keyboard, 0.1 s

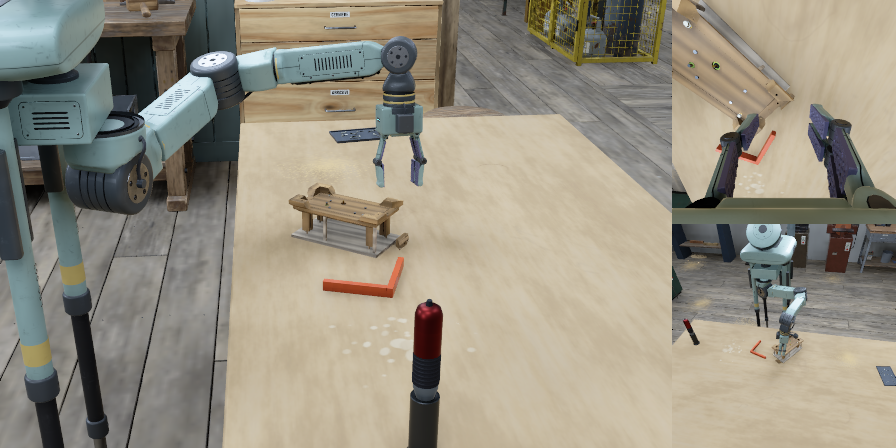R 126 619 1617, 1 99 -12, 97 1 23, 64. Base. Camera 760, 0 41 91, 100 0 0

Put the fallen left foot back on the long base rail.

> d2 s3 k1 e7
